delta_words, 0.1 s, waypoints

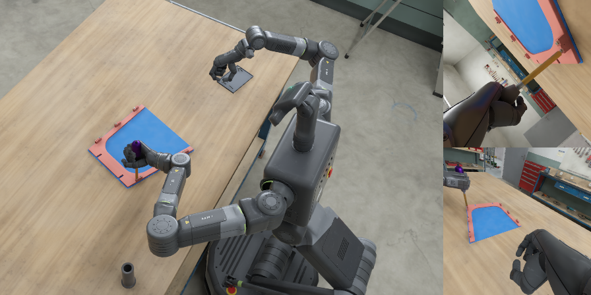R 171 1438 1370, -3 94 -34, -100 0 9, 0, tips 17 36 106, 19 58 108, 6 43 74, -10 40 66, -21 39 60. L -181 1467 984, -95 9 -30, 28 -16 -94, 0, tips 36 -63 103, 20 -36 70, 6 -35 71, -9 -30 66, -21 -29 65. Base. Camera 1631, 10 80 59, 99 -12 0

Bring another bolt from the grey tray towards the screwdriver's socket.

R right 0 tipnear 1t500500500i499500500m500500500r500500500l500500499 L right 0 tipaway 0t499498499i502492486m501490484r498487486l499490483 B500500500
